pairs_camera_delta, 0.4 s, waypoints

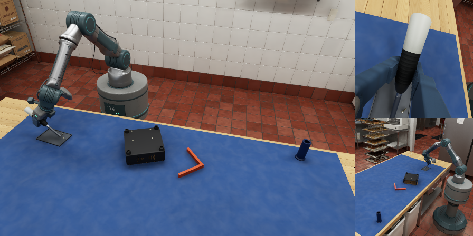R -693 9 1310, -52 45 73, 42 -61 68, 26. Base. Camera 884, 3 -81 -59

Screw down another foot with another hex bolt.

position x=+2 y=+2 z=+1 rotation rx=+0.0 ry=+0.1 rz=+0.1 grip=-26 | base forward=+0 left=+0 turn_left=+0.0
